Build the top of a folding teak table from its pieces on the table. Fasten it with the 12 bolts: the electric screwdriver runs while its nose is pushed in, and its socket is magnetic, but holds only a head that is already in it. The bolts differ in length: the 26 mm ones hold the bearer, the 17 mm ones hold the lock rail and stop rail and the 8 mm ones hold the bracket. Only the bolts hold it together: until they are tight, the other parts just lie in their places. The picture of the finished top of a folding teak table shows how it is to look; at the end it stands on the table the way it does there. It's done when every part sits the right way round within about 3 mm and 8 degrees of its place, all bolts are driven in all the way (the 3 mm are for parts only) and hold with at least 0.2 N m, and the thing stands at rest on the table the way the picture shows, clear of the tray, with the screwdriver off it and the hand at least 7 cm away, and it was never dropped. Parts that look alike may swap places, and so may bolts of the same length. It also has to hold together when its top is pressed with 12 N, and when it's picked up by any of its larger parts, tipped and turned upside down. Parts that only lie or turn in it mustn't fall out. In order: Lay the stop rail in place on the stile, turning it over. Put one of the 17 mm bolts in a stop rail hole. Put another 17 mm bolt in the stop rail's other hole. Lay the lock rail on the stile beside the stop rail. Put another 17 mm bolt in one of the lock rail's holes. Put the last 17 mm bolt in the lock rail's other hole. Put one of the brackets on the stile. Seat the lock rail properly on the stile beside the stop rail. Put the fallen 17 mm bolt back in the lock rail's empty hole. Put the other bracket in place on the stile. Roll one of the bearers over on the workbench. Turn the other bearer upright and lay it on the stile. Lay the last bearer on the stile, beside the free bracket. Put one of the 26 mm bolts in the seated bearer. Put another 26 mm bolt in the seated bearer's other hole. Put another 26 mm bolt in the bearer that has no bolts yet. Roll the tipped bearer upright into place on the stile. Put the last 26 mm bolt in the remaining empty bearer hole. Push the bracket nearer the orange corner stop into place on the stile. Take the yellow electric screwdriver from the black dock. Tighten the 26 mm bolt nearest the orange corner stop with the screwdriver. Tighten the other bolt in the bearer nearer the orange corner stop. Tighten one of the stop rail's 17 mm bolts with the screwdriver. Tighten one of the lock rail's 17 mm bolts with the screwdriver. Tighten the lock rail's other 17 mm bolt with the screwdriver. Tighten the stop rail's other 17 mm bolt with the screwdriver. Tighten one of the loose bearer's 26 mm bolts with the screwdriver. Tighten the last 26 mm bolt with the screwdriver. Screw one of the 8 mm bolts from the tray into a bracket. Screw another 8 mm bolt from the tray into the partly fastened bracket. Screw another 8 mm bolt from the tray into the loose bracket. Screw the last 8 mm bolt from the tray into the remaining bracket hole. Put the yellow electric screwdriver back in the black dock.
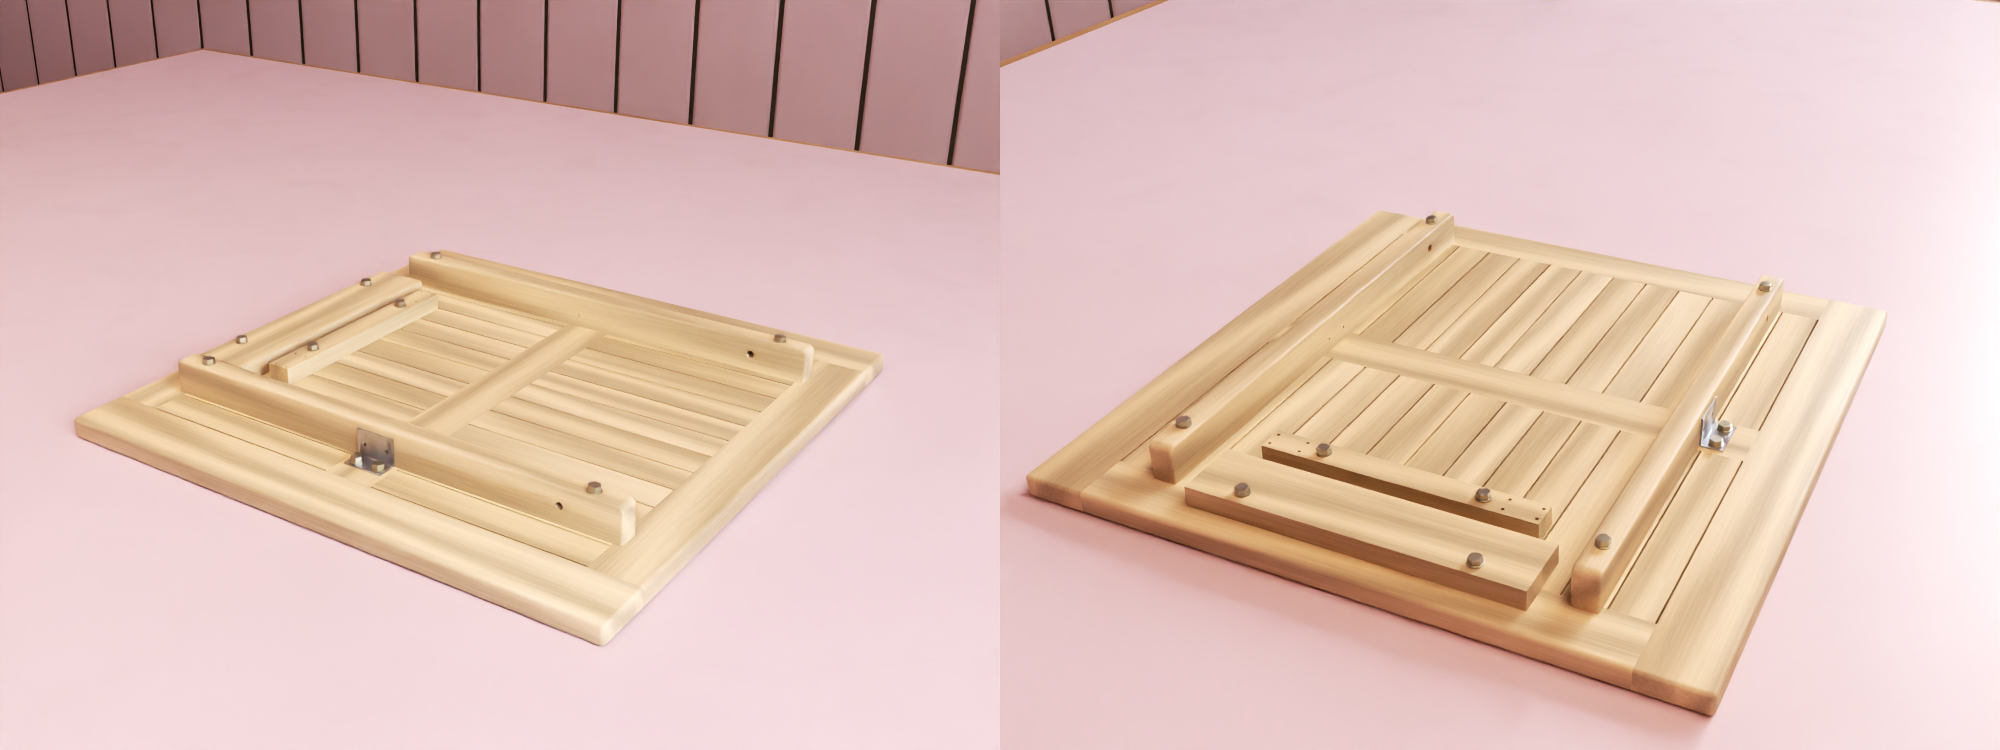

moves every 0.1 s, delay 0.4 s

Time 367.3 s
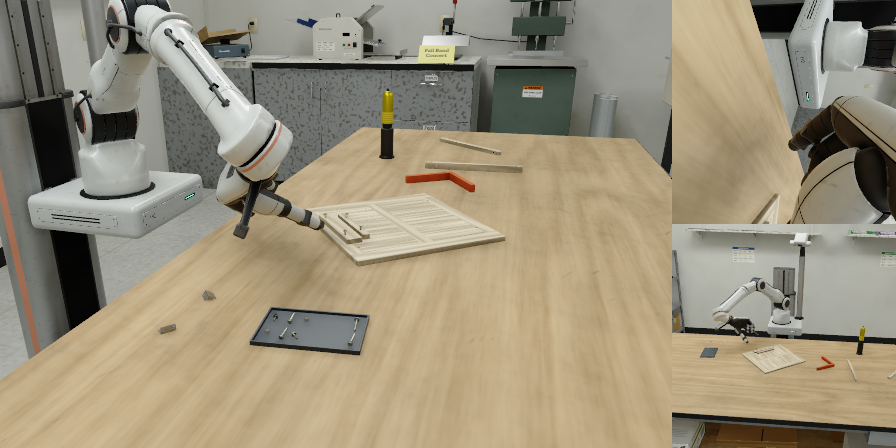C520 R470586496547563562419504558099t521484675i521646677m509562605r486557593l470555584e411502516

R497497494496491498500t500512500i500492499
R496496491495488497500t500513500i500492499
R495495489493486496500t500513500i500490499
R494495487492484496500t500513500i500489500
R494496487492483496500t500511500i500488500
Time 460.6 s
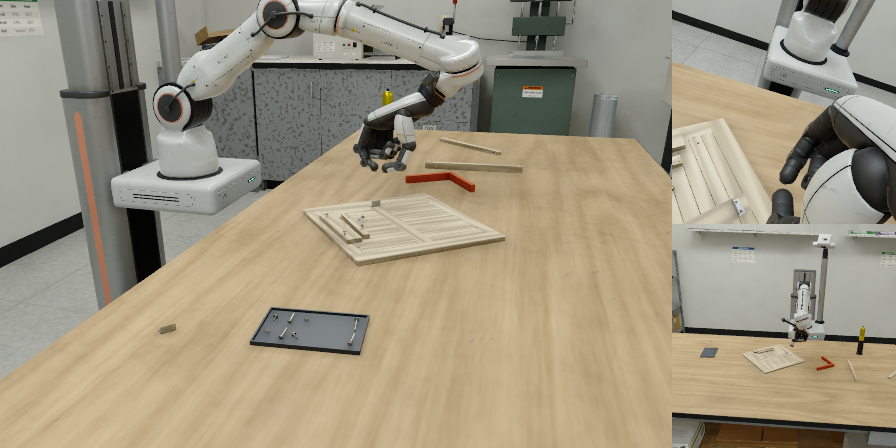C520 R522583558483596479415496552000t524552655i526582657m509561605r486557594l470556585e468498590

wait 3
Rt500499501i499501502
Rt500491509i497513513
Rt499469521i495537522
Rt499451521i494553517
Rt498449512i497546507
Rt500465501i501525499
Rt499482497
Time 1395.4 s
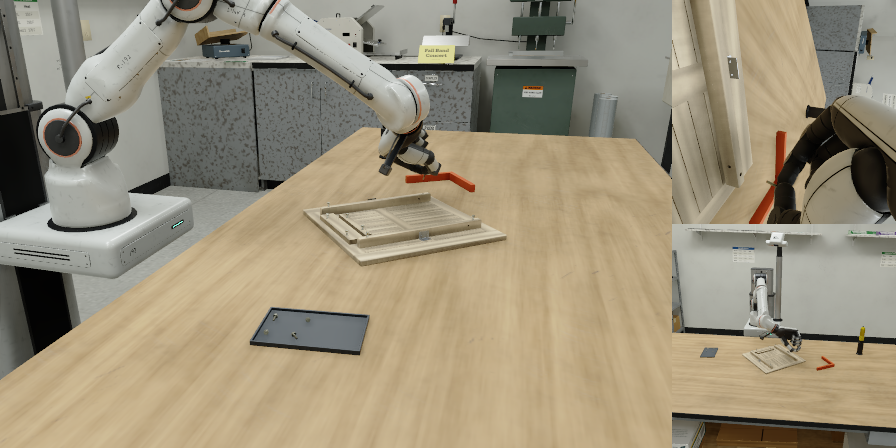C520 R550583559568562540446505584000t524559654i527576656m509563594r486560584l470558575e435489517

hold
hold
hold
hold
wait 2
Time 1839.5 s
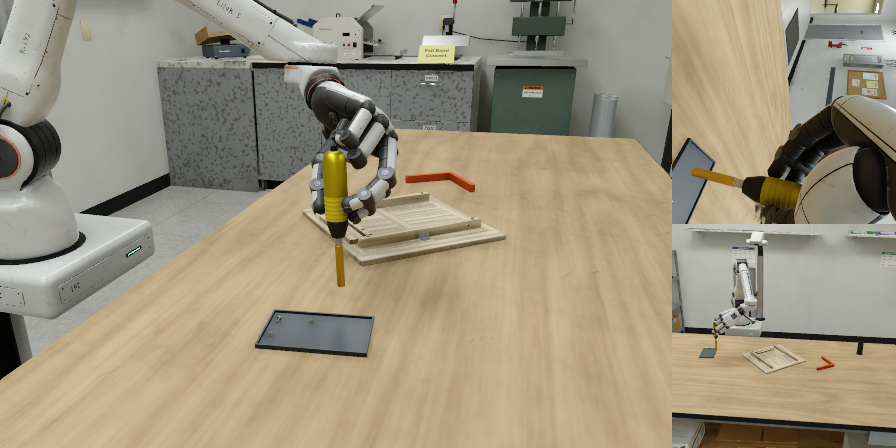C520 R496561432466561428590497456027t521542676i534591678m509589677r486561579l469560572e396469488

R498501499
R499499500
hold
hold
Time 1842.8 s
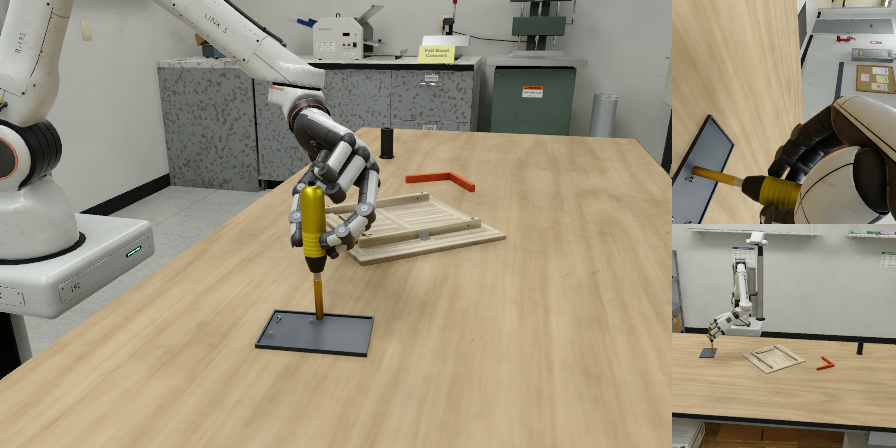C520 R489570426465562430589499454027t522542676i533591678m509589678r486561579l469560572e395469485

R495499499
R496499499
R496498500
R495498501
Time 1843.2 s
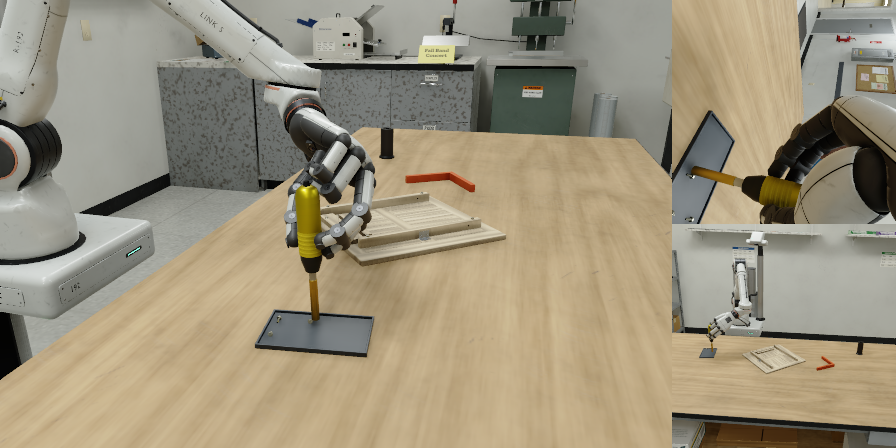C520 R488570426465562430589499454027t522542676i533591678m509589678r486561579l469560572e394468485

R495498501
R495499501
R495499501
R496499501
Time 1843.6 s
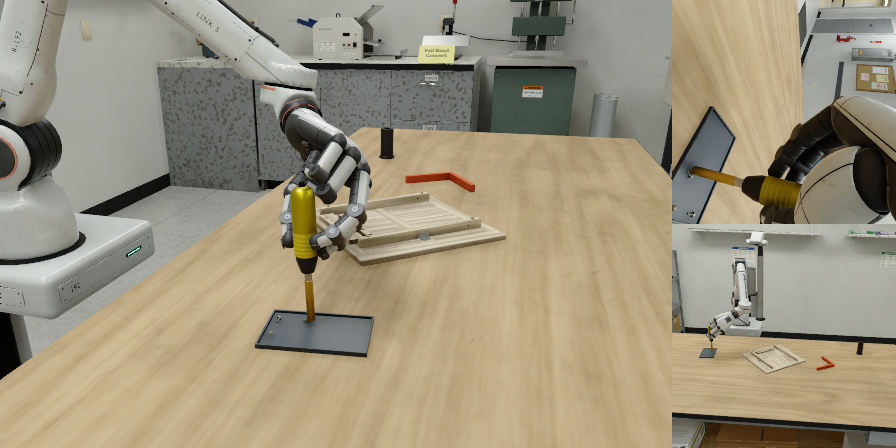C520 R486570426465562430589499454027t522542676i533591678m509589678r486561579l469560572e392468485

R497498501
R497496501
R498494500
R499490500
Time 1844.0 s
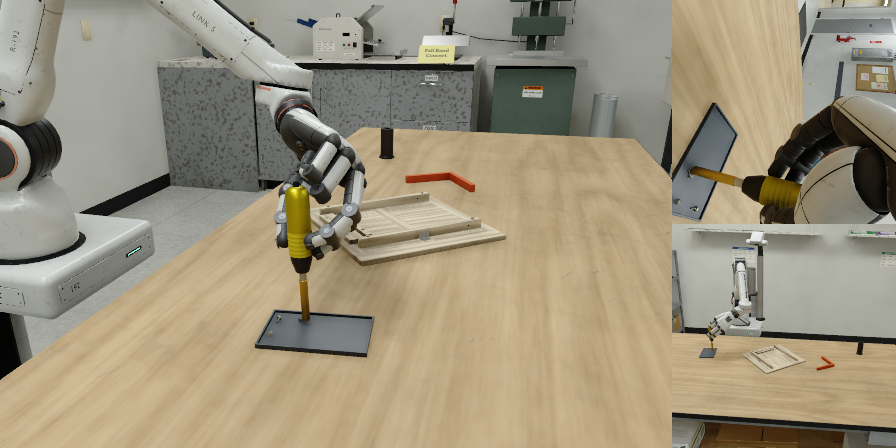C520 R484570426465562430589499454027t522542676i533591678m509589678r486561579l469560572e391467485

R499489500
R499492500
hold
hold
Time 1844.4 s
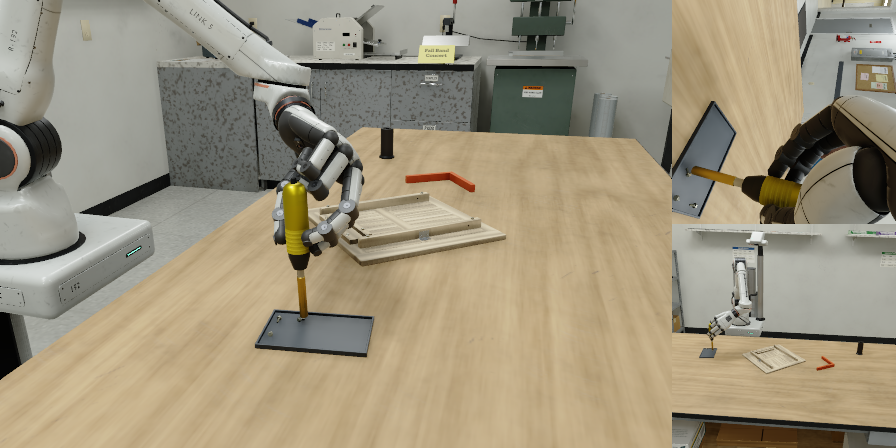C520 R484569427465562430589499454027t522542676i533591678m509589678r486561579l469560572e390467485

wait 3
Rt500512497i499494498m500494498
R498498499502502499500t501520494i499490497m499491496r499500501l500499501
R496498497504504498500t502524493i499489497m499489496
R494497495506506496500i499488497m499489496r499500500
R491497493508508495500r500500499l501500500
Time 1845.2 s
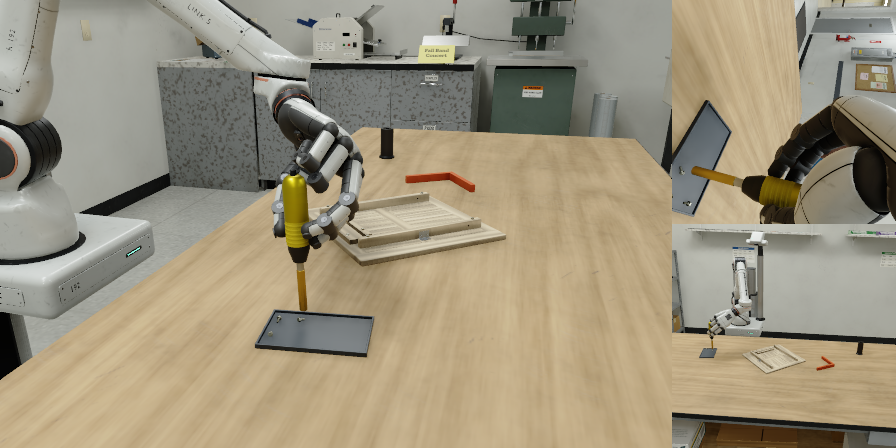C520 R484566427465562430589499454027t522542676i533591678m509589678r486561579l469560572e388467485

R489497492511509494500m500488495
R488498491512511493500
R488498489513512493500
R487499489513512493500
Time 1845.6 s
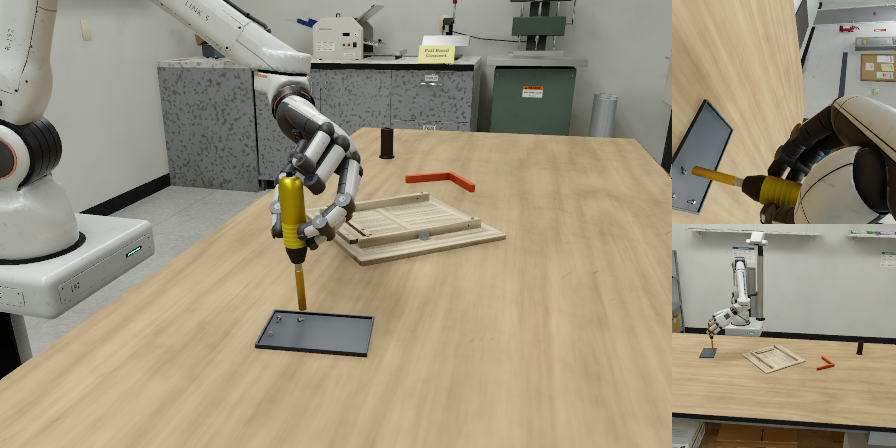C520 R482566426463567435586499449025t522544676i534591678m509589678r485561580l468559573e387466485

R487499489513511492500
R487501490512511493500
R487502489512512493500l500501499
R487503489512512493500
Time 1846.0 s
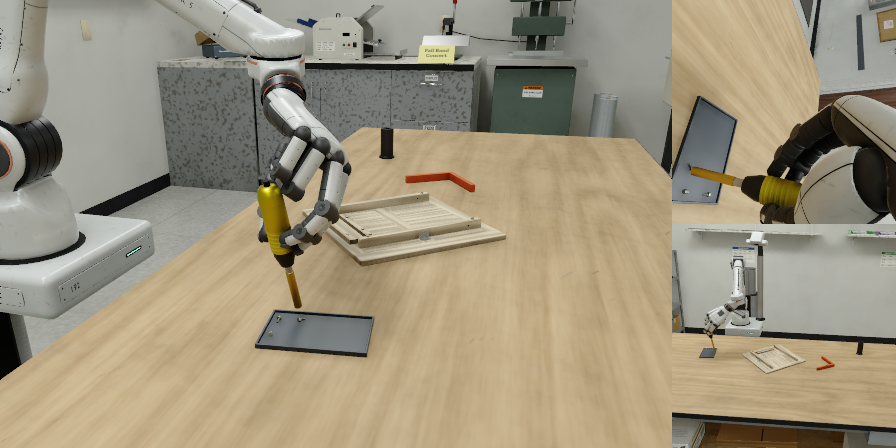C520 R478567423461580455577501436025t522543676i534591678m510589678r486561580l469559573e383465483

R486503489512512493500
R486504490513512493500
R486505490513511493500
R486506489512511493500
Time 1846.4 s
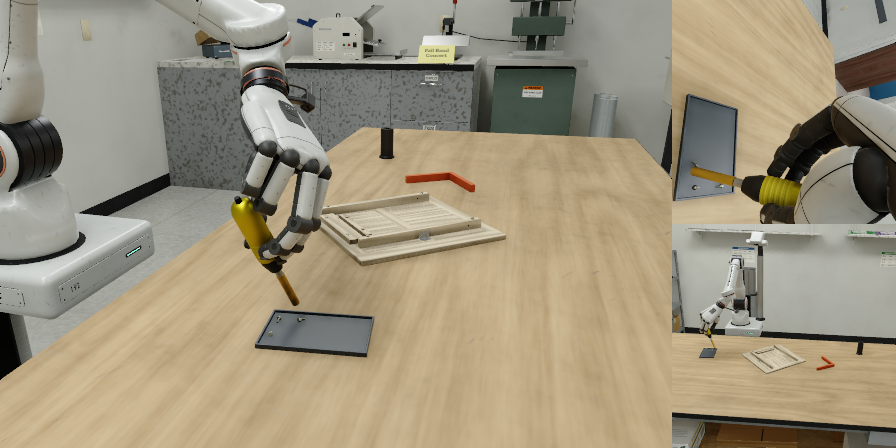C520 R472569420465591478565507424025t522543676i534591678m510589678r486561580l469559572e379464481

R485507489512512493500
R485509490512512493500
R485510490512511493500i497488496
R486510491511511494500
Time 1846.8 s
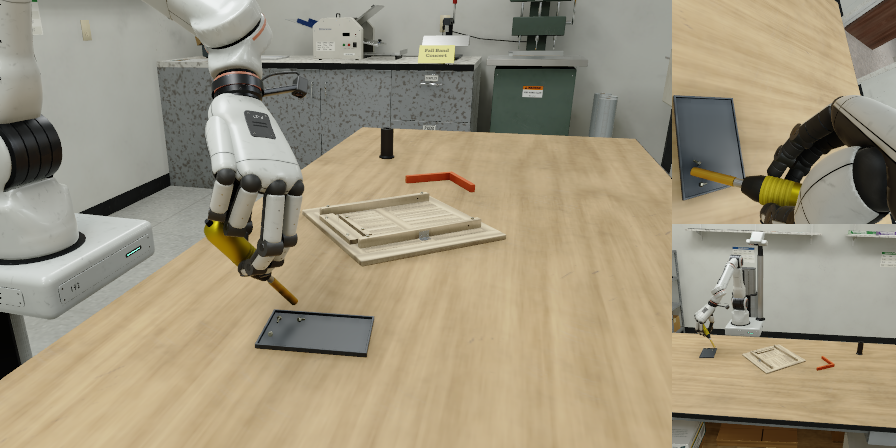C520 R468571417472596500553516417025t522543676i534591678m510589678r486561579l468560572e376464479

R488510492509510494500
R491509494507507495500
R494506496505504497500
R496504498503503499500
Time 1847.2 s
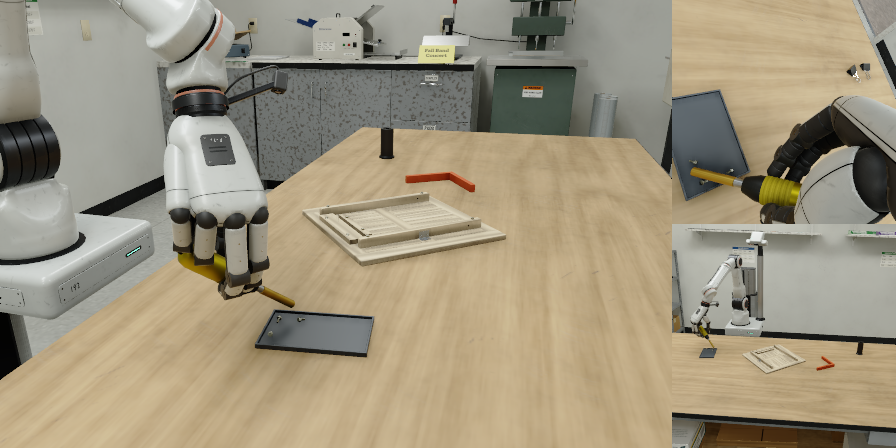C520 R461576413486596525539529413025t522543676i534591678m510589678r486561579l468560572e374464477

hold
hold
hold
hold
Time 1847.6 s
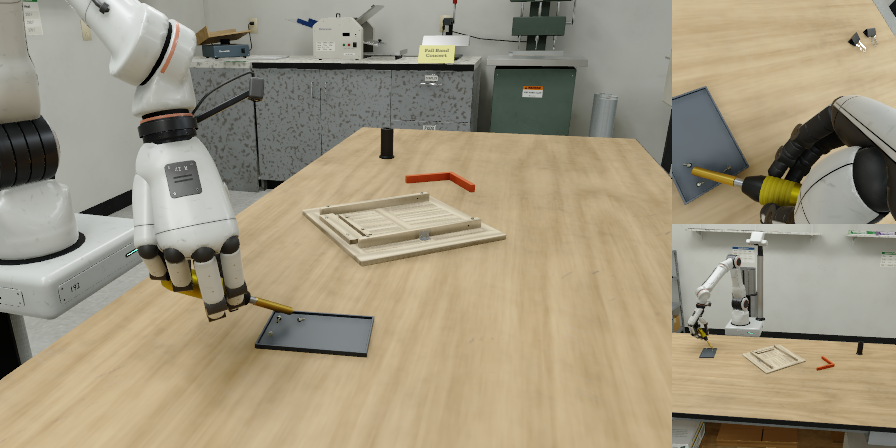C520 R458581411496593538532537413025t522543676i533591678m509589678r486561579l468560572e374464474

hold
hold
hold
hold
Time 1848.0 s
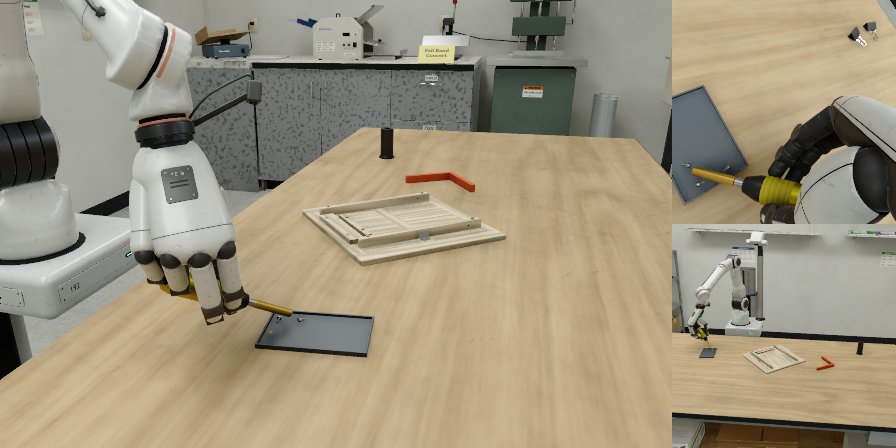C520 R458581411497592538531538413025t522543676i533591678m509589678r486561579l468560572e374464474

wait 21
Rm499488495
hold
hold
Rt501523493i499488497
hold
hold
hold
Ri498488496
hold
hold
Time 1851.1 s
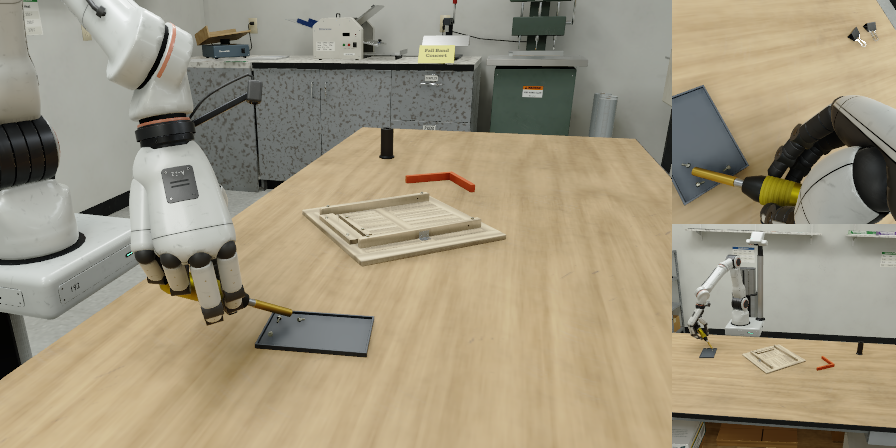C520 R458581411497592538531537413025t522543676i534591678m509589678r486561579l468560572e374464474

hold
hold
hold
hold
hold
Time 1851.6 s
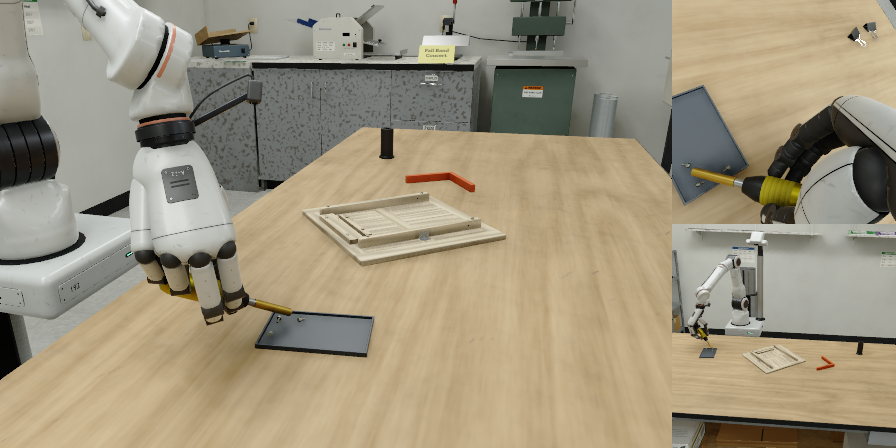C520 R458581411497592538531537413025t522543676i534591678m509589678r486561579l468560572e374464474

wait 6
R498502498501500498500
R497506496503499494500
R496509495504499492500
R495509495504500493500
R496508496504500494500
R498507497502500495500
R499505499t502523493
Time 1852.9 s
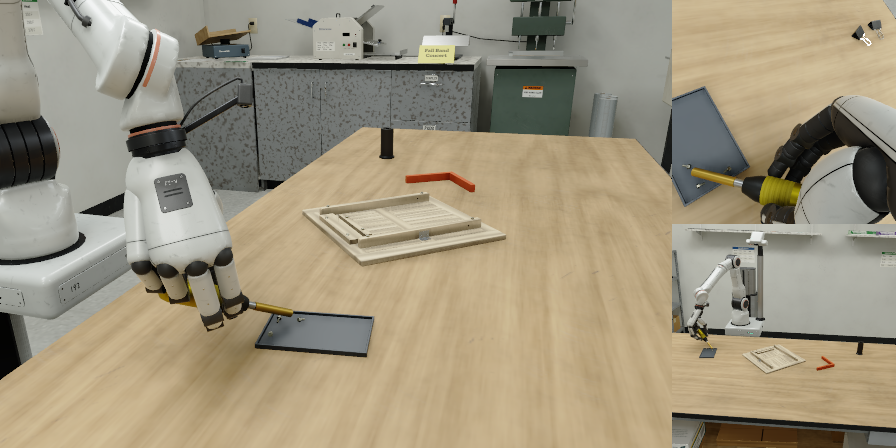C520 R458583410502591541534538414025t522543676i534591678m509589678r486561579l468560572e374464473

R500503500500500499500
R500502500
R499501500
R499500501
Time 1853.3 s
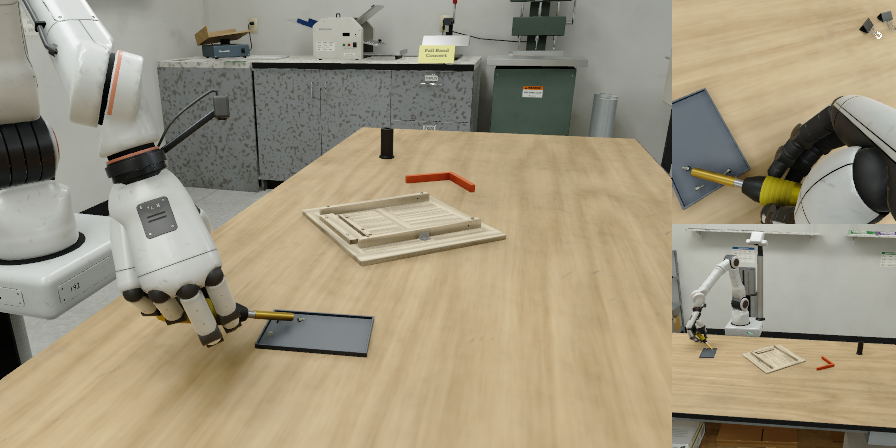C520 R457587409508589545537539416025t522543676i534591678m509589678r486561579l468560572e374464471

hold
Rt503523493
hold
hold
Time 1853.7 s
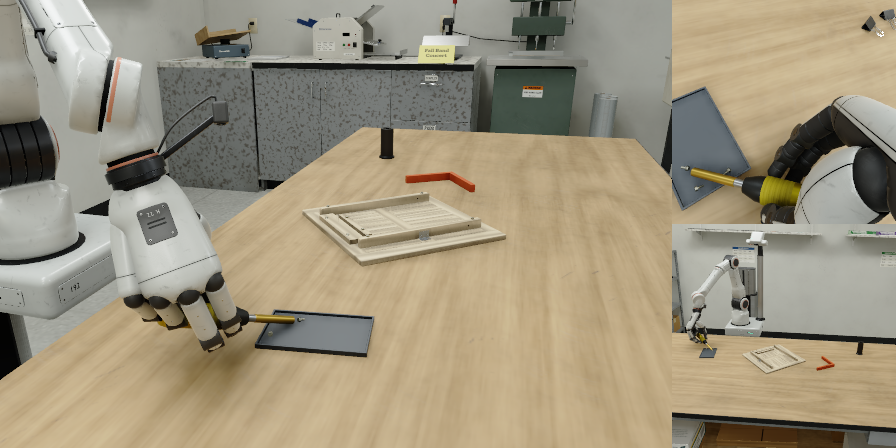C520 R457589409509589546538539416025t522543676i534591678m509589678r486561579l468560572e375465470

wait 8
R500499500t502524493
R501499500
R502499501
R502498501
R502498501
R502499502
R502499502
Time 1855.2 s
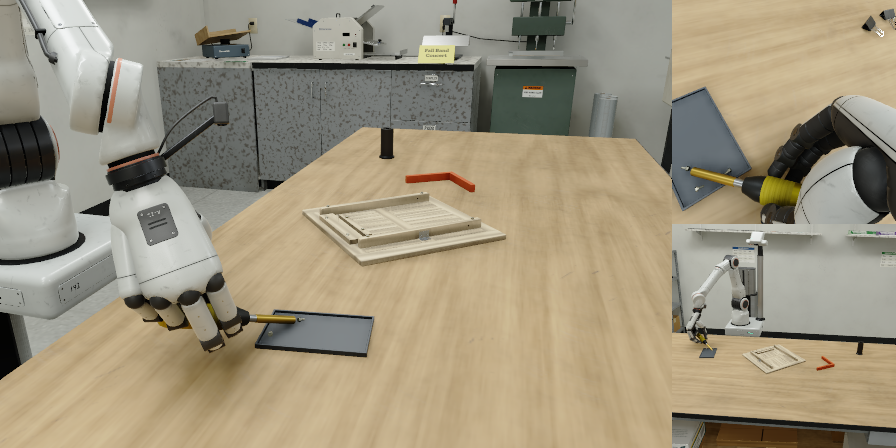C520 R457589409509589545538539416025t522543676i534591678m509589678r486561579l468560572e375465470

R502499502
R503498502500500501500
R505497504499500502500
R506496504498500502500
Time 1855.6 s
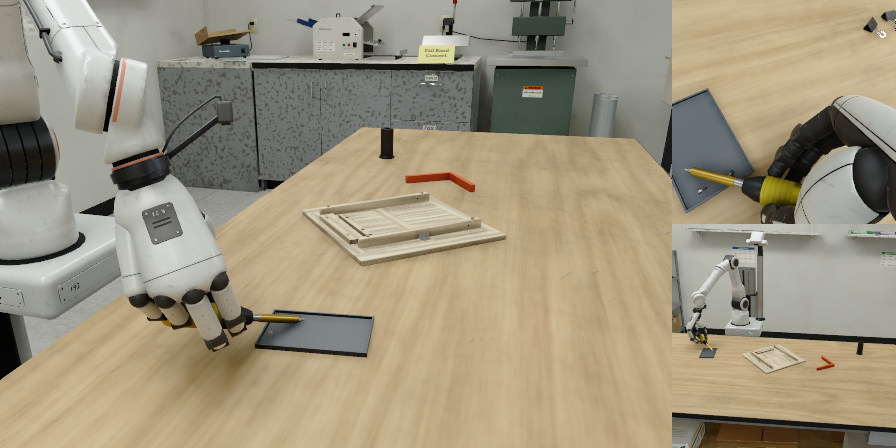C520 R458589409509589545537539416025t521543676i534591678m509589678r486561579l468560572e375465470

R506496505498500502500
R506495505498500503500
R506494504498500504500
R506493504498500505500
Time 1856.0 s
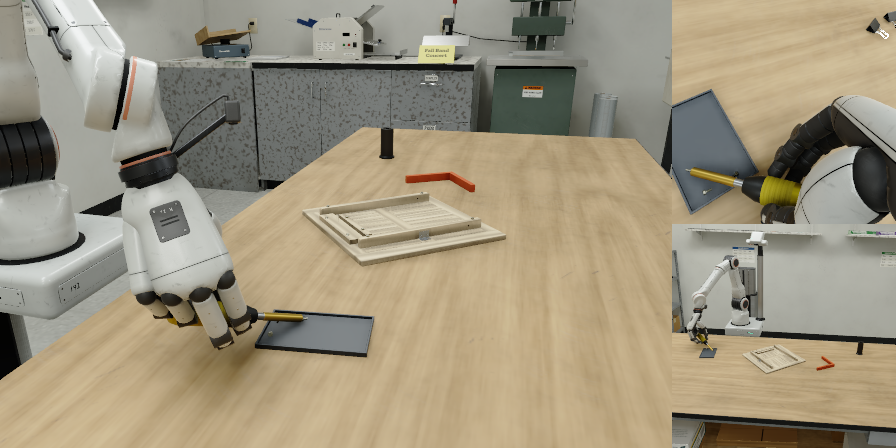C520 R460588410508589545537539416025t521543676i534591678m509589678r486561579l468560572e376465470

R505493504497500505500
R505494504497501504500
R503495504498502502500
R500498505500503501500
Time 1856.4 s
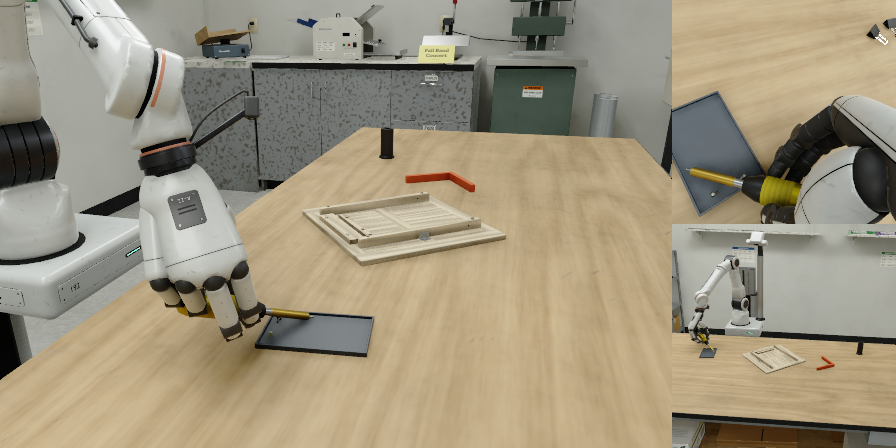C520 R462587412504590543535538415025t521543676i534591678m509589678r486561579l468560572e377465471

R498498505500505501500
R498499505500505500500
R498499505500505500500
R498498505500506500500
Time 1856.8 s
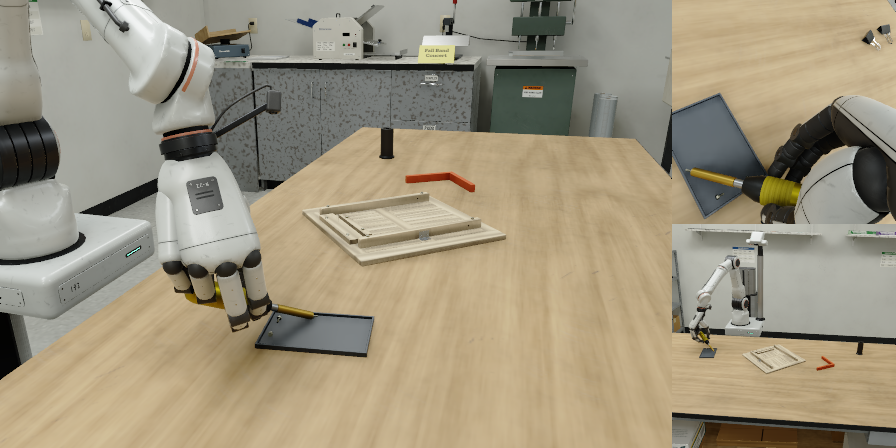C520 R465585414499592539531537413025t521543676i534591678m509589678r486561579l468560572e378465472

R499498505500506500500
R498499505500505500500
R498499505500505501500
R498498505500505501500
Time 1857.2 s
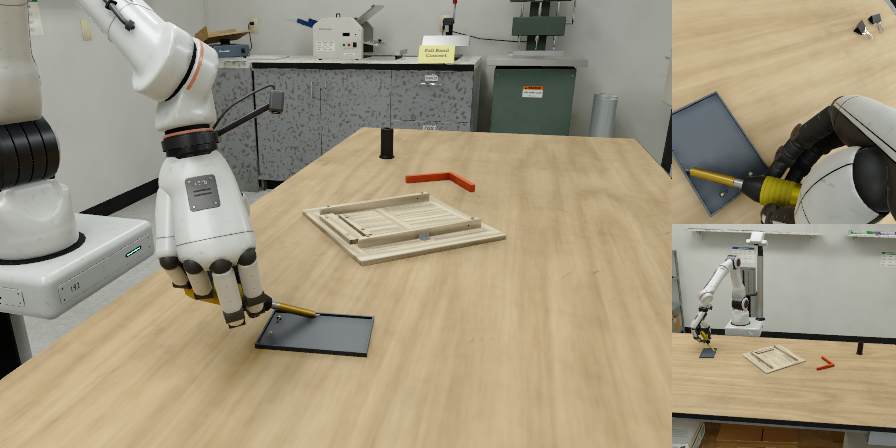C520 R464585416502592539524537410025t521543676i534591678m509589678r486561579l468560572e377464473

R498498505500505500500
R498499504500505500500
hold
hold
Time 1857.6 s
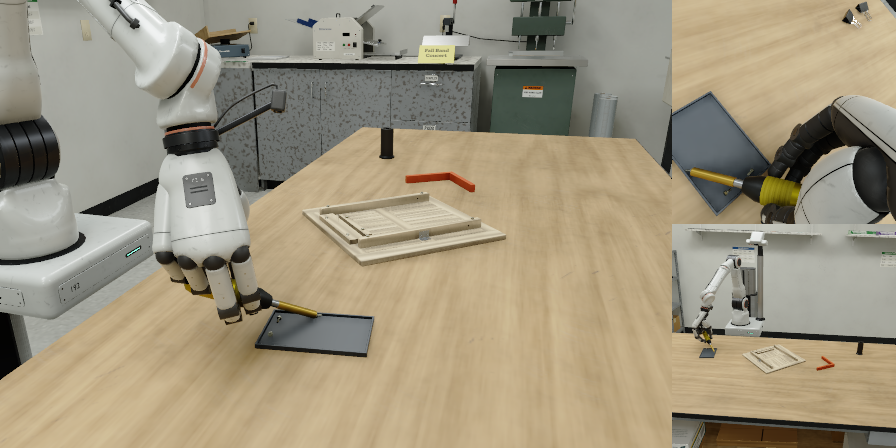C520 R464585418505592538516537409025t521543676i534591678m509589678r486561579l468560572e376464475

hold
hold
hold
hold
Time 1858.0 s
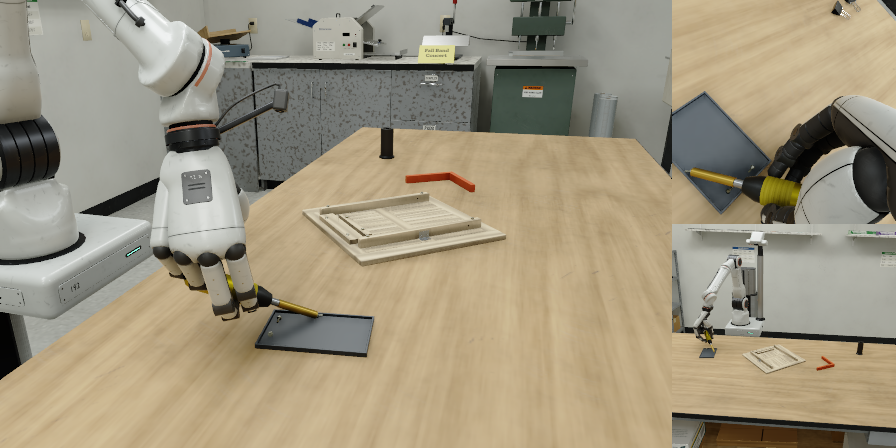C520 R464585419508592538510537408025t521543676i534591678m509589678r486561579l468560572e375464476

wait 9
R500499500
R502499500
R505498500
R507499500
R509499499
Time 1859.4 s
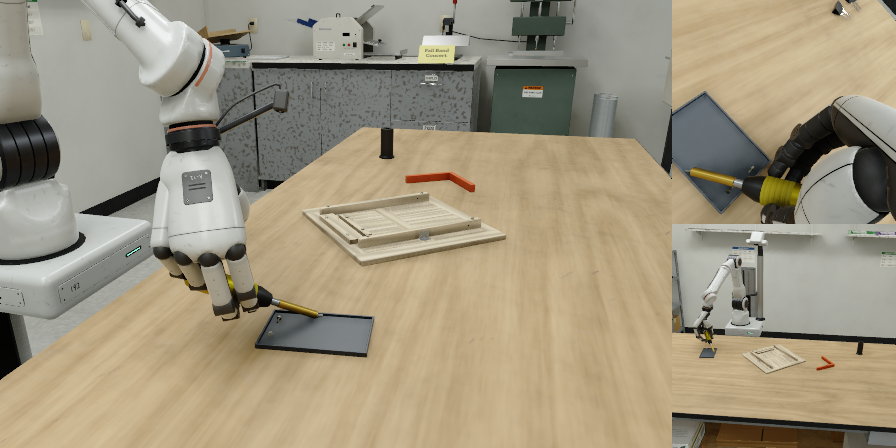C520 R464585419507592538510537408025t521543676i534591678m509589678r486561579l468560572e375464476

R509499499
R509498498
R509498498
R509499498
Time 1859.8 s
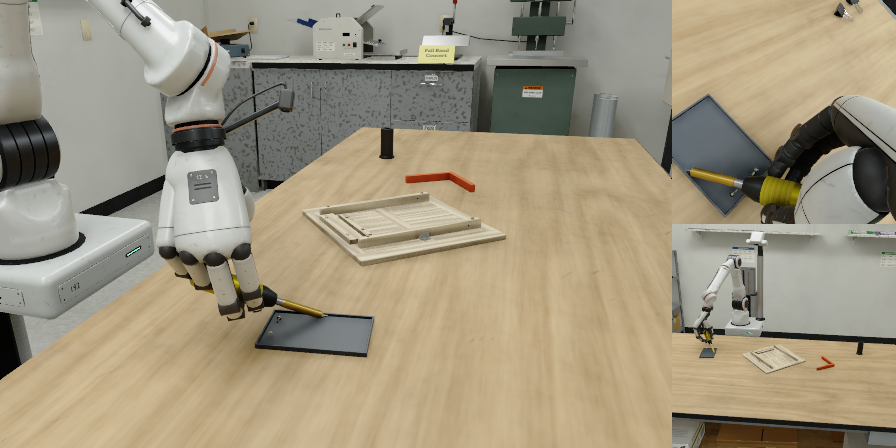C520 R466585419507592538510537408025t521543676i534591678m509589678r486561579l468560572e377464475

R510499498
R510499499
R510499499
R510498498
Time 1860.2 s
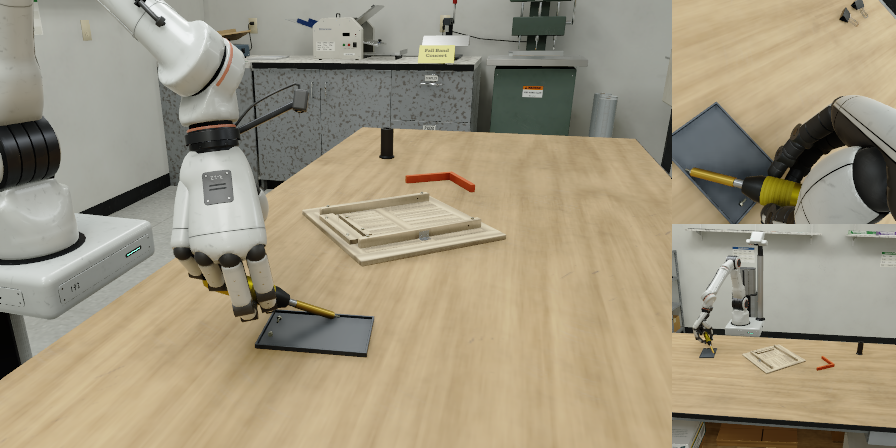C520 R470585419507592538510537408025t521543676i534591678m509589678r486561579l468560572e380465473

R509499498
R509498498
R508498498
R506498499
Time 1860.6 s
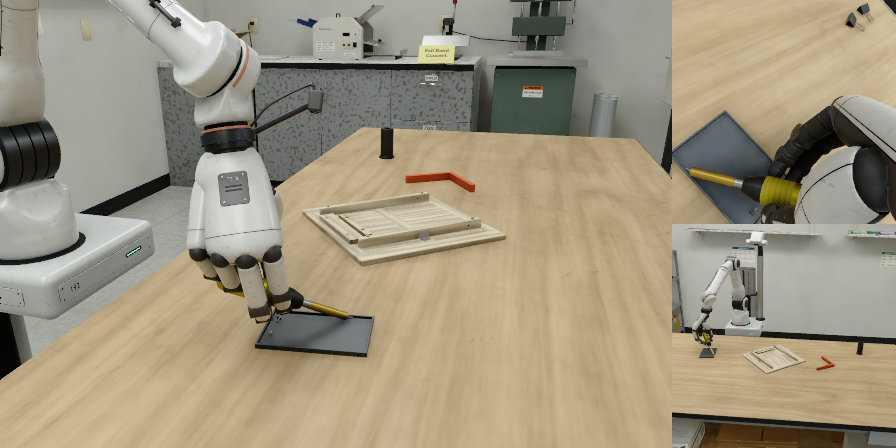C520 R475585418507592538510537408025t521543676i534591678m509589678r486561579l468560572e384466472

R503499500
R502498500
R502498500
hold
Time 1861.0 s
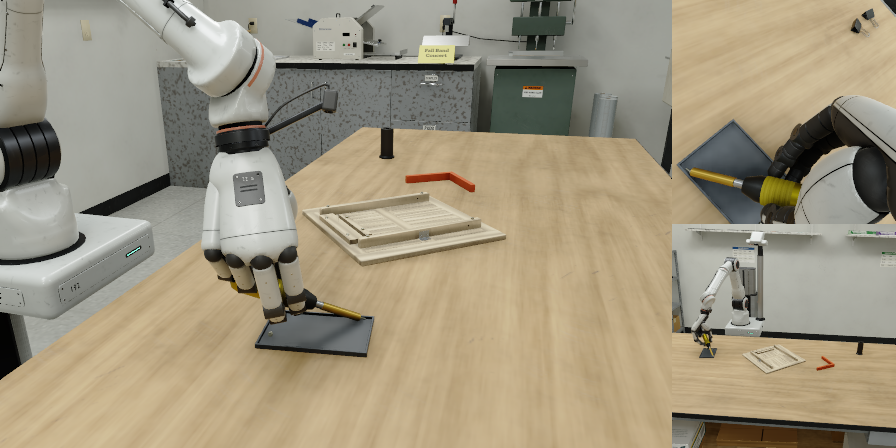C520 R479585417507592538510537408025t521543676i534591678m509589678r486561579l468560572e387468470

R500498501
hold
hold
R499499501
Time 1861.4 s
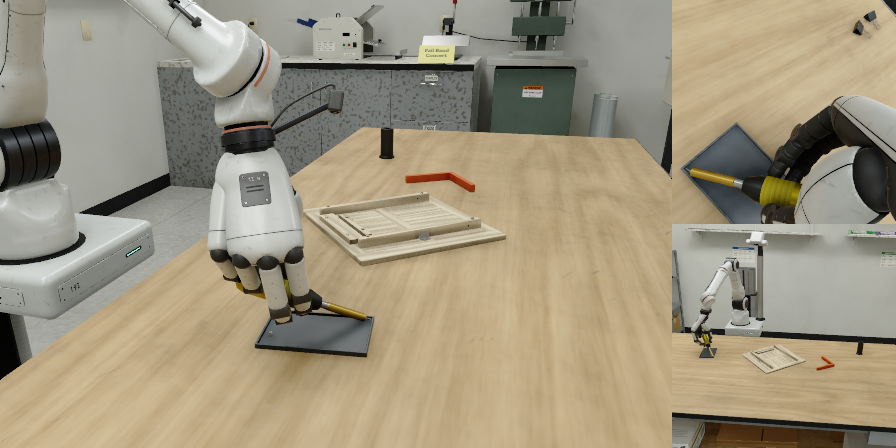C520 R481585417507592538510537408025t521543676i534591678m509589678r486561579l468560572e388468470

hold
hold
R500498500
hold
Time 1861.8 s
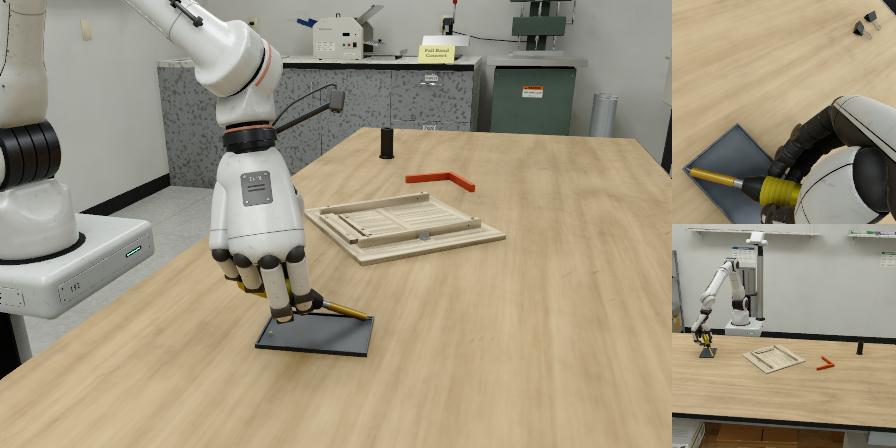C520 R481585417507592538510537408025t521543676i534591678m509589678r486561579l468560572e388468470

hold
hold
hold
hold
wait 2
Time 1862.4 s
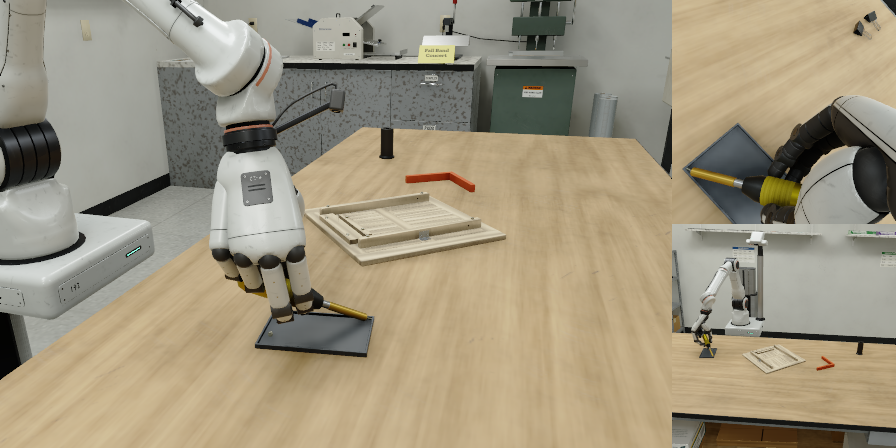C520 R481585417507592538510537408025t521543676i534591678m509589678r486561579l468560572e388468470

hold
hold
hold
hold
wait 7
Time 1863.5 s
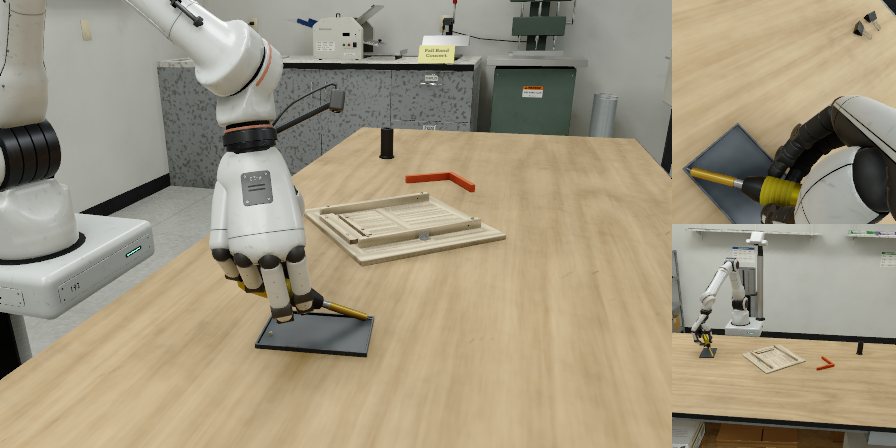C520 R481585417507592538510537408025t521543676i534591678m509589678r486561579l468560572e388468470

hold
hold
hold
hold
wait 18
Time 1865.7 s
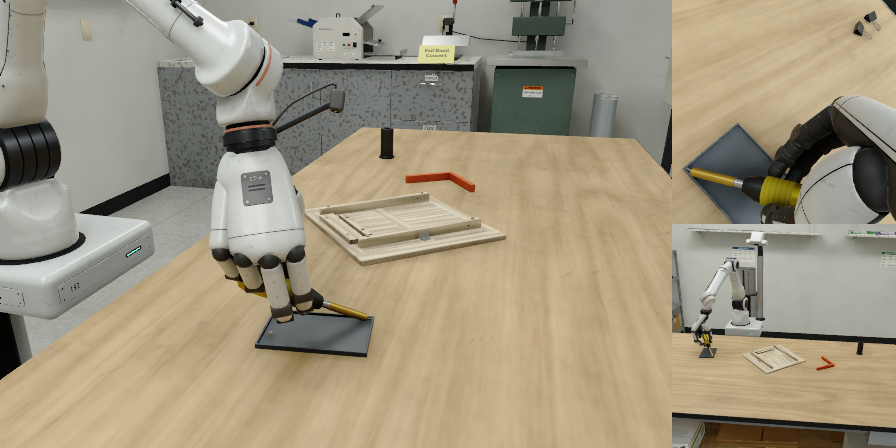C520 R481585417507592538510537408025t521543676i534591678m509589678r486561579l468560572e388468470

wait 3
R501500501
R502500501
R502500501
R502500502
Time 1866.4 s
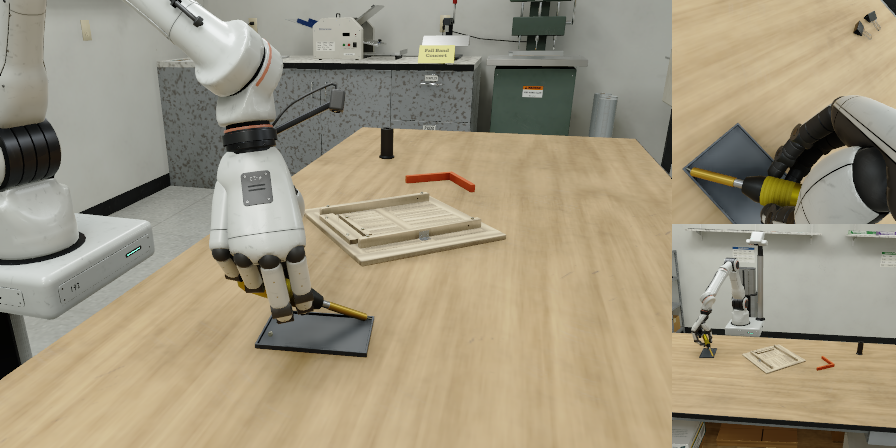C520 R481585417507592538510537408025t521543676i534591678m509589678r486561579l468560572e388468470

R502501502
hold
hold
R502500502
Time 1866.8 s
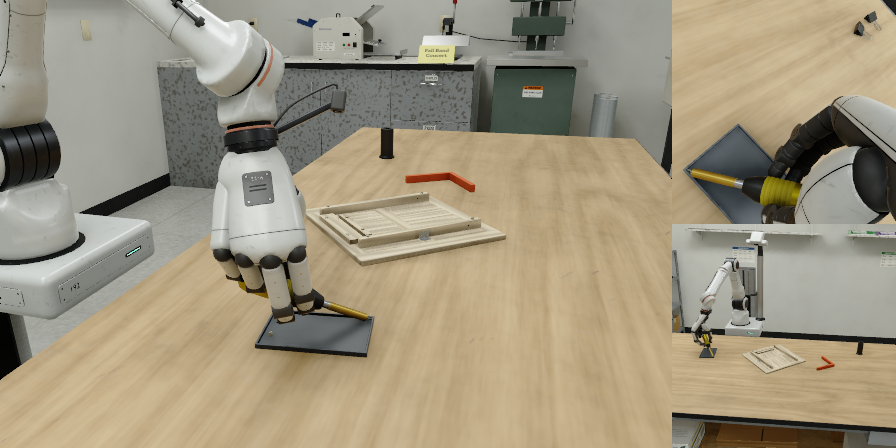C520 R482585417507592538510537408025t521543676i533590678m509589678r486561579l468560572e388468470

hold
R502501502t504524493
R501502503500501499500
R500502504501502498500
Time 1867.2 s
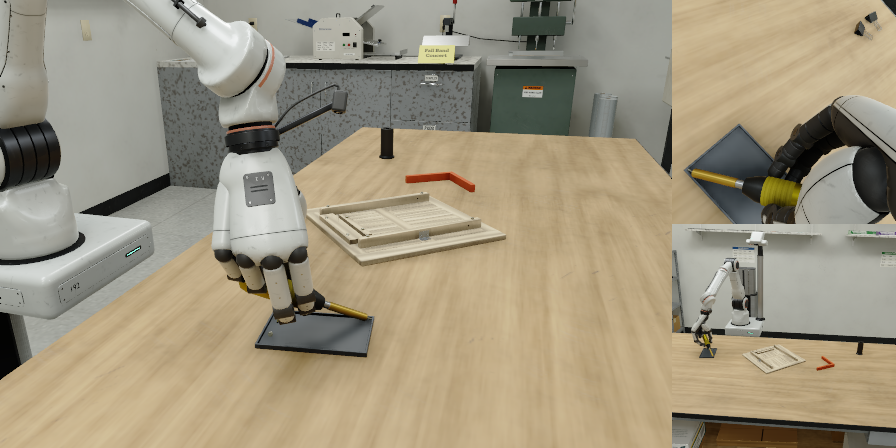C520 R482585417507592538510537408025t521543676i533590678m509589678r486561579l468560572e389468469

R500502504501503498500
R501502504500503499500t504524492
R501502505500502499500
R500502505500502498500t505524492
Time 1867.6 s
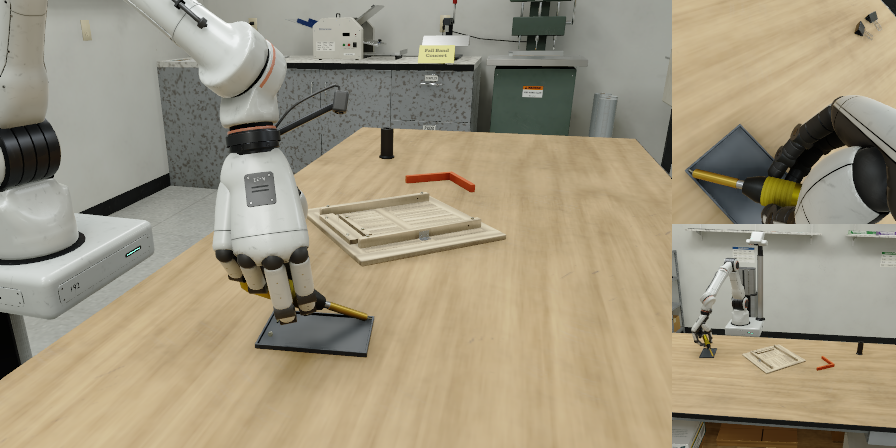C520 R482585417508592538510537408025t520543676i533590678m509589677r486561579l468560572e389468470

R500502504501503498500
R501502504
Rm499489496
R502501502500501500500
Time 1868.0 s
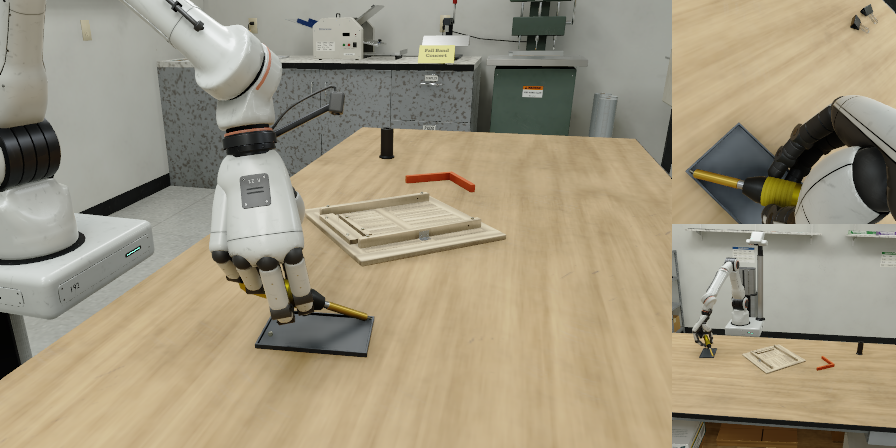C520 R482586418511592538507537407025t520543676i533590678m509589677r486561579l468560572e388468470

hold
hold
hold
hold
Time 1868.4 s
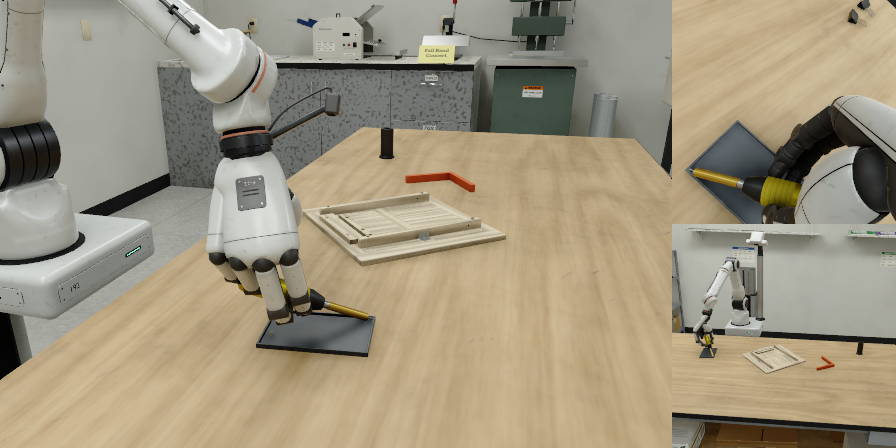C520 R481587419514592538505538407025t521543676i533590678m509589677r486561579l468560572e387467471

hold
hold
hold
hold
Rm500488495
hold
hold
hold
Rt506524493
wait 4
R503500501500499500500
R504500500500498501500
